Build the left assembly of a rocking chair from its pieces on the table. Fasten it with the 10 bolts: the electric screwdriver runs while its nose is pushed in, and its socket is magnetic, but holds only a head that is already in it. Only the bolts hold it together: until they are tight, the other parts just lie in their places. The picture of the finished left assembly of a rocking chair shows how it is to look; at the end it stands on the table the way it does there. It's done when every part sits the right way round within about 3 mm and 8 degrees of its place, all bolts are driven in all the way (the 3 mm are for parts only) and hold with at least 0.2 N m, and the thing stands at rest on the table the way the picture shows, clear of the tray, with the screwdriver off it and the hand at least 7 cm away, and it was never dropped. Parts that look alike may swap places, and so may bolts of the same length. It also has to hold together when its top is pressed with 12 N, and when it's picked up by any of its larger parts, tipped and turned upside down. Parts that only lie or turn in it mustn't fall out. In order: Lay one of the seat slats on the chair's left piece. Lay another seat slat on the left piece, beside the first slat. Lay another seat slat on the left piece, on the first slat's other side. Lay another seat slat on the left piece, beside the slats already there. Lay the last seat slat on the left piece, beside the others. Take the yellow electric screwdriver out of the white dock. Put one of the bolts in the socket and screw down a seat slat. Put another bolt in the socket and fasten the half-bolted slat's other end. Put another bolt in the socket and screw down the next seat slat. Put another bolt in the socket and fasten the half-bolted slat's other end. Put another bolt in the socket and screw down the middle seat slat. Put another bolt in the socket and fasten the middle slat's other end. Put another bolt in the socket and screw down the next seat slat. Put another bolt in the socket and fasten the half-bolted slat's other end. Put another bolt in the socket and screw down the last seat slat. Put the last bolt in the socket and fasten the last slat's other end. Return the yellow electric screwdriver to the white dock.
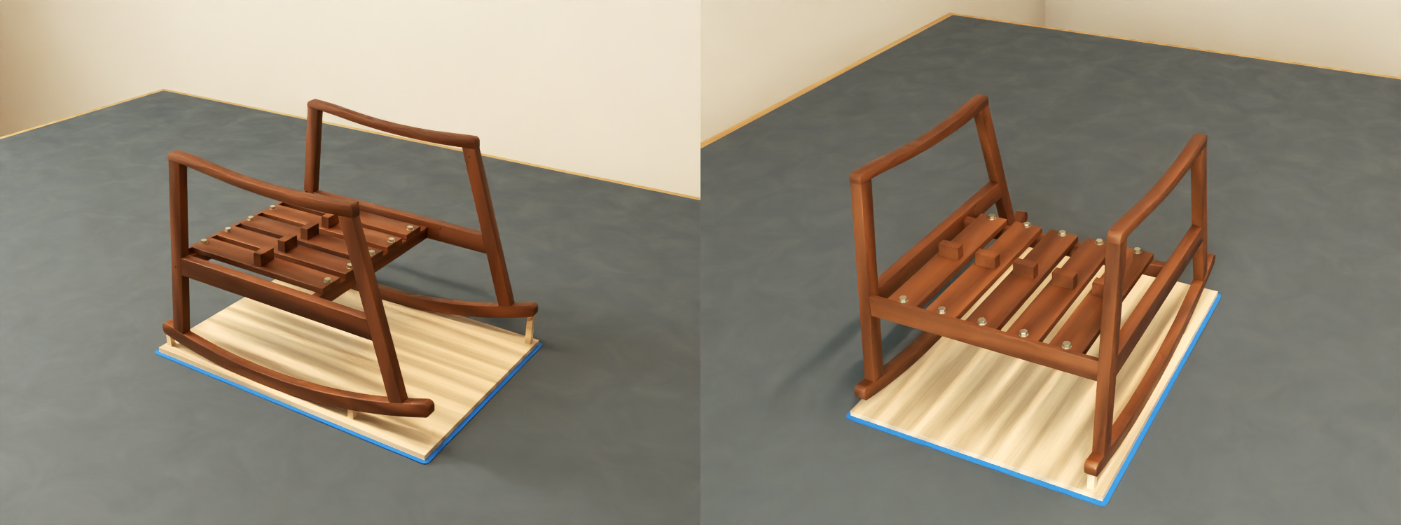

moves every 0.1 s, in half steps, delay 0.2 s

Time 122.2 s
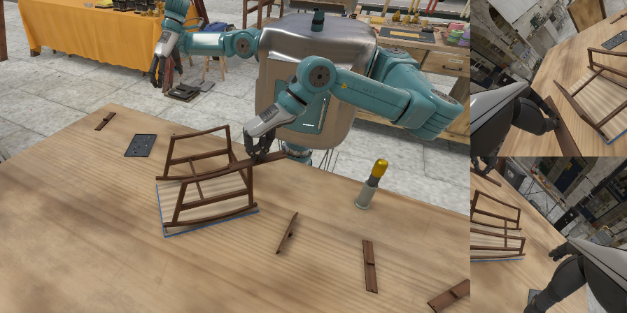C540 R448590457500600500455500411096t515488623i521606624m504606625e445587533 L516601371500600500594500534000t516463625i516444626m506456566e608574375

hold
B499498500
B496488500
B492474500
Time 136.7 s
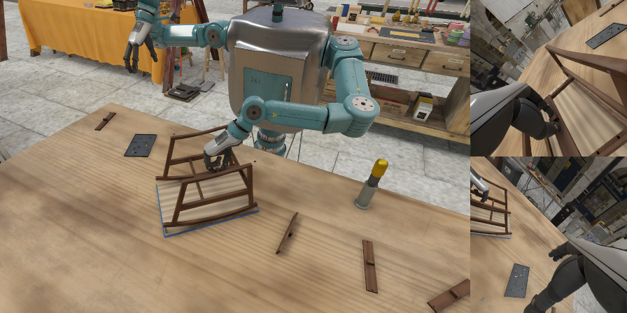C540 R420590484500600500455500411096t515488623i521606624m504606625e417587561 L489638399500600499594500534011t515471625i515435626m506456573e585593404

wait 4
L500498500
L502482501
L508464501500498500500
L535464504500494500500
L569474509500490500500
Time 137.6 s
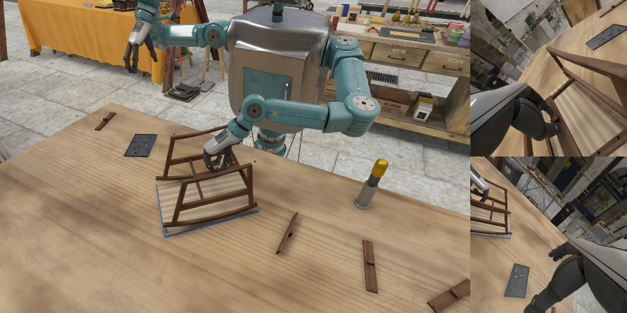C540 R420590484500600500455500411096t515488623i521606624m504606625e417587561 L490634399500600499594500534011t515471625i515435626m506457574e585592404

L596488506500486500500
L604494501500482500500e599492505
L603500487500476500500
L600502471501470498500
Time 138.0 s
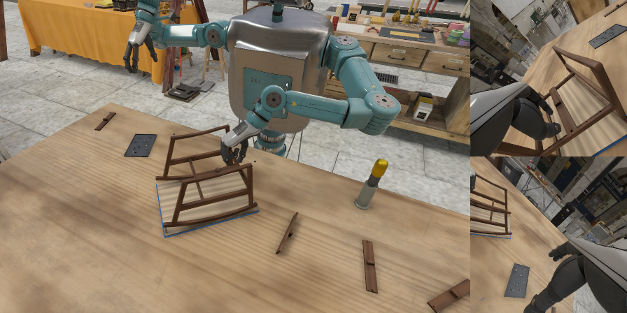C540 R420590484500600500455500411096t515488623i521606624m504606625e417587561 L507631400499600499590501543011t515471625i515435626m506457574e602590404

L596502455503466499500
L588504441503464499500
L577512431501462498500
L567524423500462500500e542496518
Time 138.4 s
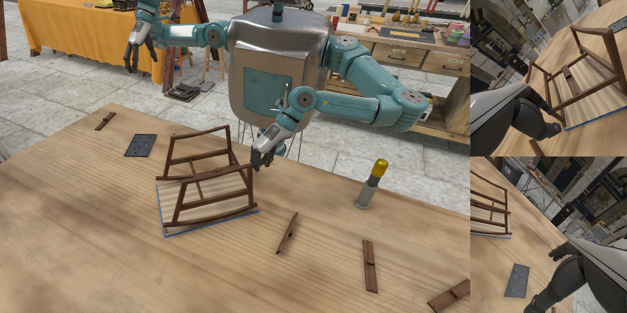C540 R420590484500600500455500411096t515488623i521606624m504606625e417587561 L527631391500600499577501563011t515471625i515435626m506457574e620589408

L556538418500466500500
L546546417500470500500
L538556416500476500500
L531560418500480500500
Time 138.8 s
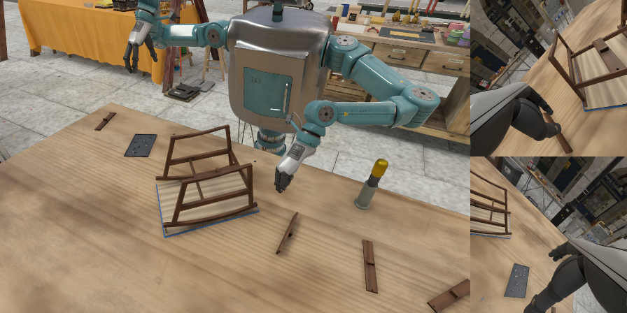C540 R420590484500600500455500411096t515488623i521606624m504606625e417587561 L540638374500600500559500581011t515471625i515435626m506457574e626590411

L524560430500484500500
L518558445498490499500
L510550467498496499500
L502538488
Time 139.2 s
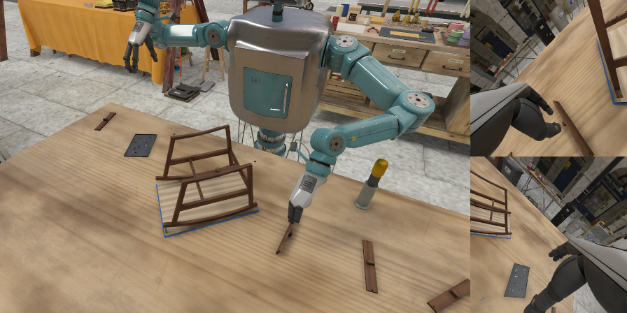C540 R420590484500600500455500411096t515488623i521606624m504606625e417587561 L545651359500600500549500587011t515471625i515435626m506457574e624595411

L498526499
L499514502
L502506501
L500502500500498500500
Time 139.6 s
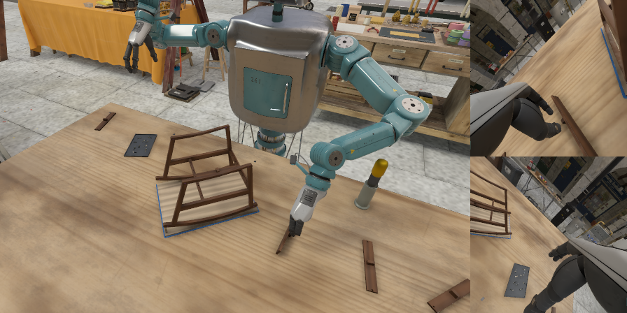C540 R420590484500600500455500411096t515488623i521606624m504606625e417587561 L546657358500600500549500587011t515471625i515435626m506457574e623597411

hold
hold
hold
hold
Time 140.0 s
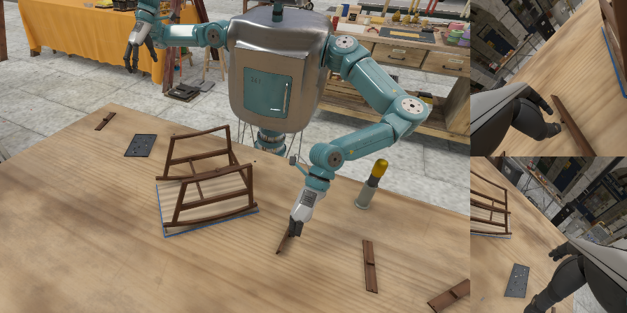C540 R420590484500600500455500411096t515488623i521606624m504606625e417587561 L546657358500600500548500588011t515471625i515435626m506457574e623598411

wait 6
L502504501
L502516501
L500526500
L496522500
L492514504e494500498
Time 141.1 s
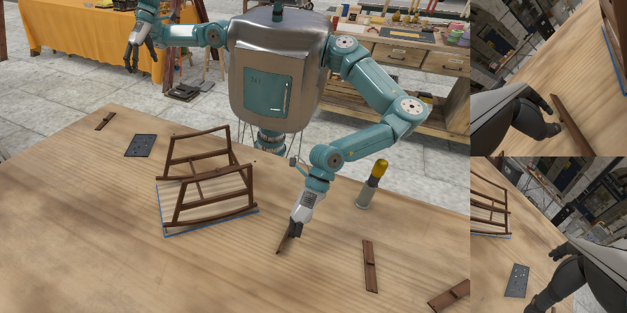C540 R420590484500600500455500411096t515488623i521606624m504606625e417587561 L546660358500600500548500588011t515471625i515435626m506457574e622599411

L490506505
L490500505
L489500507
L489500507
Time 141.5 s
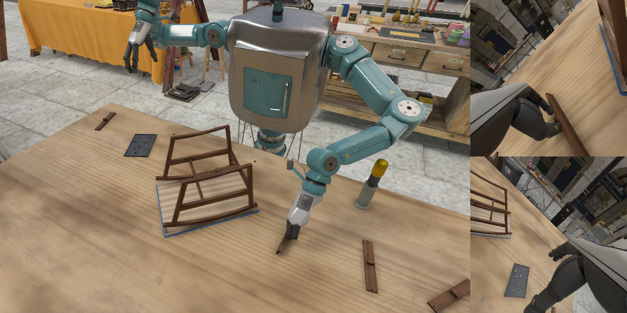C540 R420590484500600500455500411096t515488623i521606624m504606625e417587561 L544662359500600500548500588011t515471625i515435626m506457574e621599411

L489500507
L490500505
L489500507
L492498505
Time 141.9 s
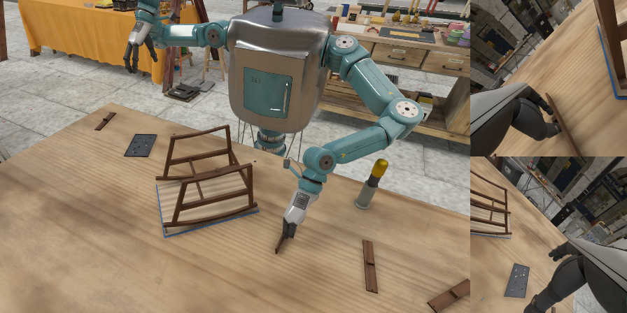C540 R420590484500600500455500411096t515488623i521606624m504606625e417587561 L542662360500600500548500588011t515471625i515435626m506457574e619600411

L492494505
L494490504
L495488502
L495486502
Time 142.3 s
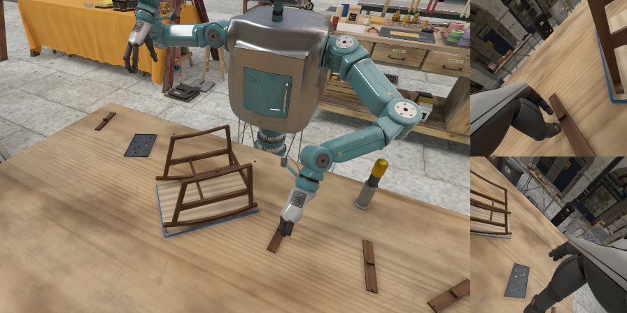C540 R420590484500600500455500411096t515488623i521606624m504606625e417587561 L540661361500600500548500588011t515471625i515435626m506457574e619600410

L489488507
L486492508
L487496506
L492498504
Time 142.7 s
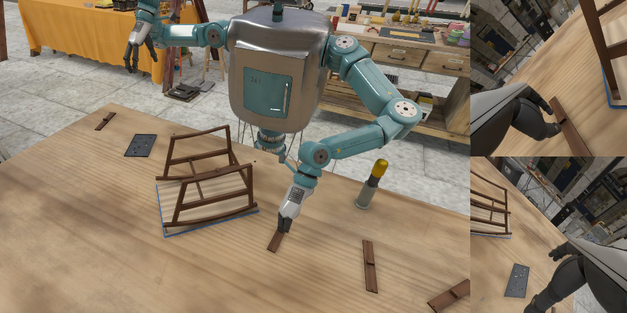C540 R420590484500600500455500411096t515488623i521606624m504606625e417587561 L538658362500600500548500588011t515471625i515435626m506457574e618599410

hold
hold
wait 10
L500504500
L500508500
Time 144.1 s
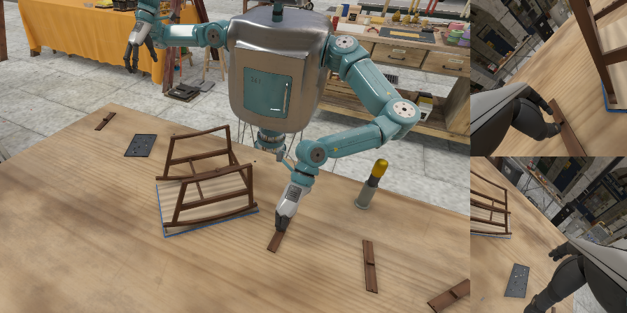C540 R420590484500600500455500411096t515488623i521606624m504606625e417587561 L537658363500600500548500588011t515471625i515435626m506457574e617599410

L500510500
L501508498
L500508500500502500500
L500510500
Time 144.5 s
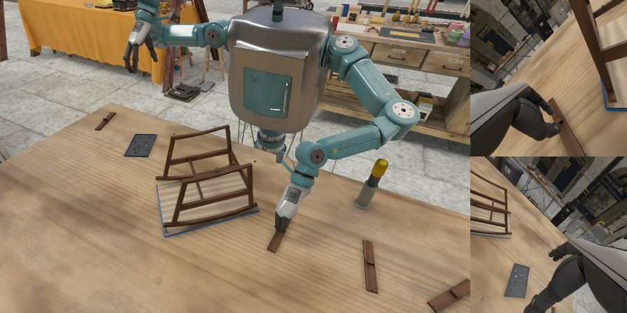C540 R420590484500600500455500411096t515488623i521606624m504606625e417587561 L537660362500600500548500588011t515471625i515435626m506457574e617600410

L500510500
L500510500
L500510500
L500508500
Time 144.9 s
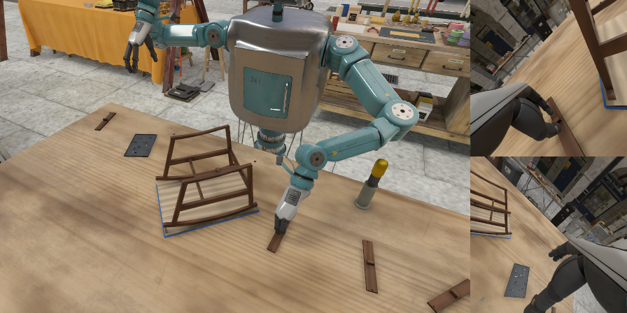C540 R420590484500600500455500411096t515488623i521606624m504606625e417587561 L537662362500600500549500587011t515471625i515435626m506457574e617601410

L500508500
L500508500
L500508500
L500506500
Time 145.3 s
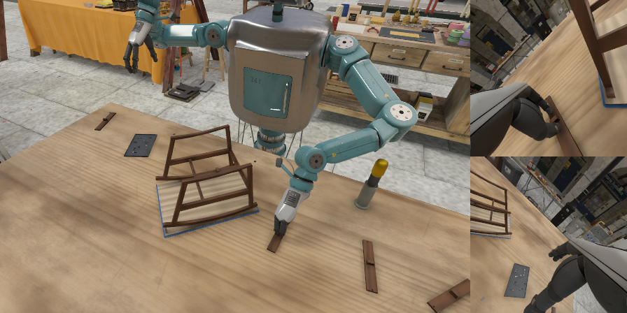C540 R420590484500600500455500411096t515488623i521606624m504606625e417587561 L537664363500600500549500587011t515471625i515435626m506457574e616602410

L500500500
hold
hold
Li499500499
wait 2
Lt500494500i501503501
Li500503501
Lt500494499i501504500
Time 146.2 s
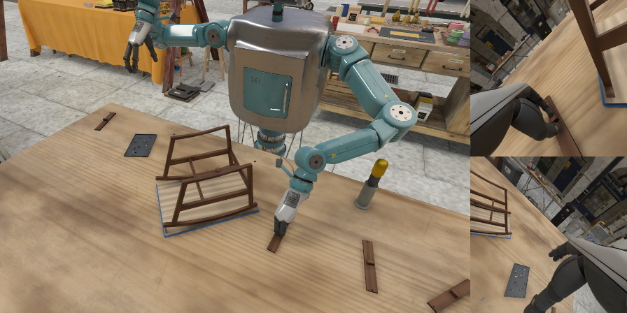C540 R420590484500600500455500411096t515488623i521606624m504606625e417587561 L537664362500600500549500587009t515470625i515436625m506457574e616602410

Lt500494500i501507500
hold
Lt499498500i500506500
Lt500502499i501507499
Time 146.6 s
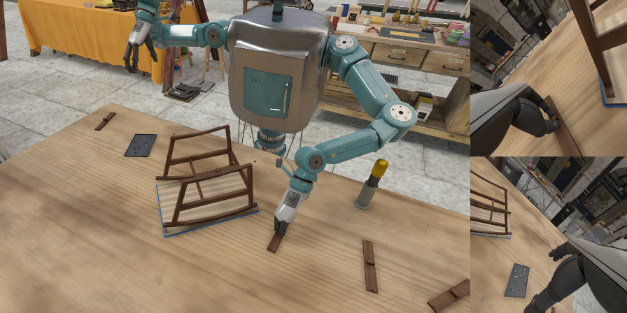C540 R420590484500600500455500411096t515488623i521606624m504606625e417587561 L537663362500600500549500587000t515464625i516442626m506457574e616602410

Lt500495498i500505498
Lt501492498i501505498m500500497
hold
Lm500500497
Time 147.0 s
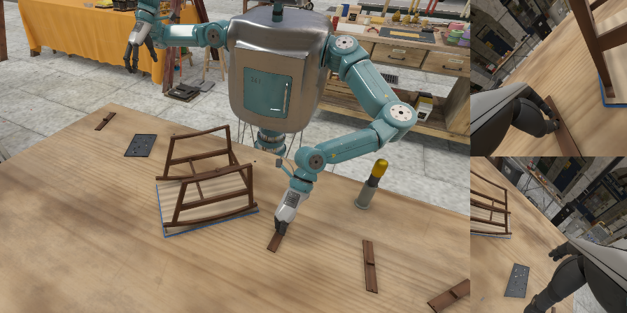C540 R420590484500600500455500411096t515488623i521606624m504606625e417587561 L537664362500600500549500587000t515464624i516445626m506457573e616602410

Lm500500497
Lm500500497
Lm500500497
Lm500500497
Lm500499498
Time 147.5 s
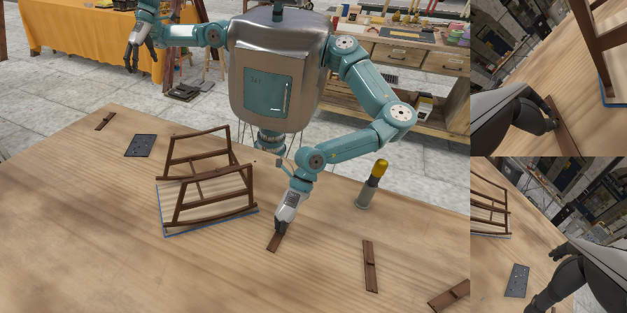C540 R420590484500600500455500411096t515488623i521606624m504606625e417587561 L537664362500600500549500587000t515463625i516444626m506456568e616602410

hold
hold
Li501506498
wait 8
Lt501494498
hold
hold
hold
hold
hold
Li500505498
hold
hold
hold
hold
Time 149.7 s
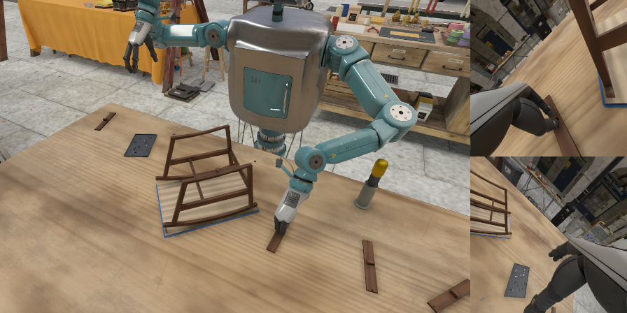C540 R420590484500600500455500411096t515488623i521606624m504606625e417587561 L537664362500600500549500587000t515463624i516444625m506455566e616602410

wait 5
L500494500
L497478501
L495456502500502500500
L488430510500506500500
L480412518500512500500
L475402523500518500500
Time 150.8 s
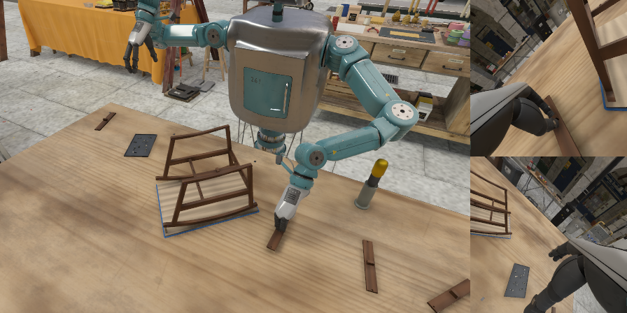C540 R420590484500600500455500411096t515488623i521606624m504606625e417587561 L536657363500600500550500587000t515462624i516444625m506455566e617599409

L475400523500522500500
L476398523500528500500e498452489
L478400524500532500500
L476402525501536498500
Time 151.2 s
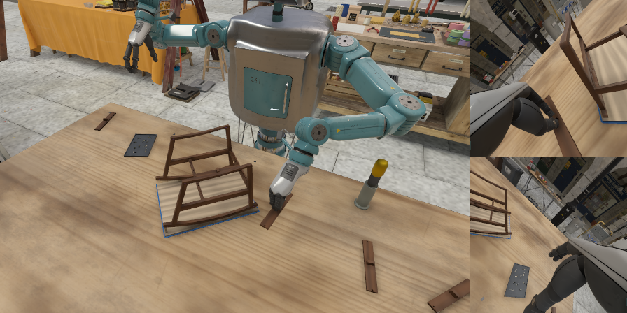C540 R420590484500600500455500411096t515488623i521606624m504606625e417587561 L531637368500600499561501579000t515462624i516444625m506455566e617590407

L471406527503540499500
L463408531502540501500
L457412535500536500500
L446422542500532500500
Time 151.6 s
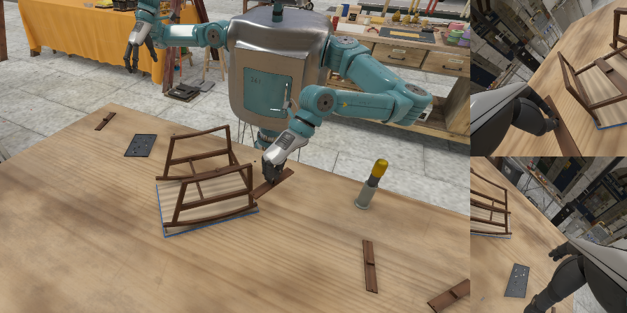C540 R420590484500600500455500411096t515488623i521606624m504606625e417587561 L526616373500600500580500559000t515462624i516444625m506455566e613582405

L436440551500526500500i501506498e445468488
L427468558500520500500
L423496563500516500500
L423522563502510501500t500495499
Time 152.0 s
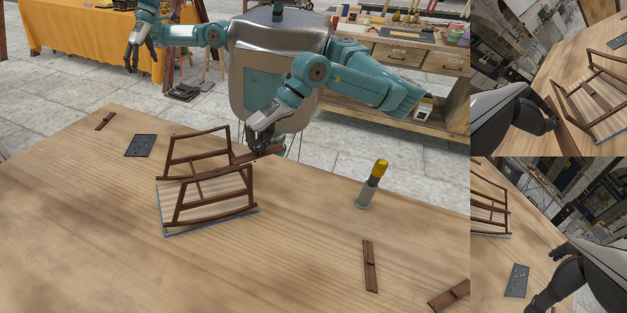C540 R420590484500600500455500411096t515488623i521606624m504606625e416587561 L514601383500600499591500541000t515462624i516444625m506455566e602576403

L428542561500506500500
L434560557500502500500
L440572552t501494498e454528504
L447580544
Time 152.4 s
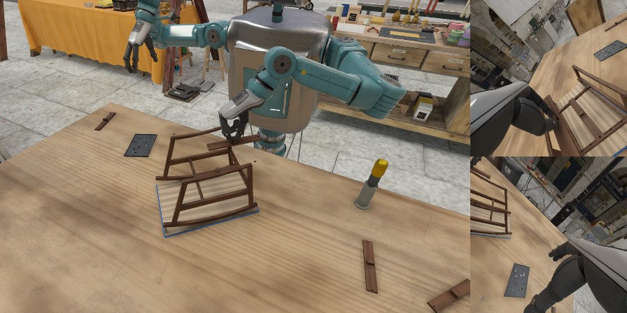C540 R420590484500600500455500411096t515488623i521606624m504606625e416587561 L498607396501600499594500534000t515463625i516444625m506455566e589579402

L456580537
L471578526
L484570515
L493554508
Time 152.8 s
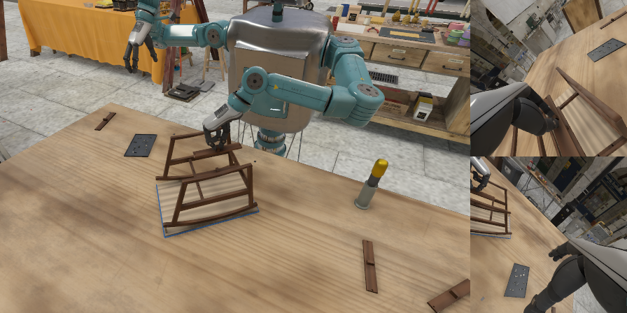C540 R420590484500600500455500411096t515488623i521606624m504606625e417587561 L487623405501600500594500534000t515463624i516444625m506455566e581587404

L497536503
L498520499
L500512500
hold
